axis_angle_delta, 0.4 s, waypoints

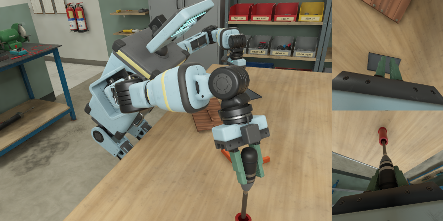R 673 -580 261, 33 -28 -90, 64 77 0, 36. L 429 329 107, 0 0 -100, -71 70 0, 13. Base. Camera 734 -1055 674, -42 78 -47, 90 44 -7

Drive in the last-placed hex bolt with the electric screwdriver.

right position: 0.0 0.1 1.5; rotation: -0.41 -0.84 -0.35 0.1; gripper: 0.0
left position: 0.0 0.0 0.0
base: 0.0 0.0 0.0
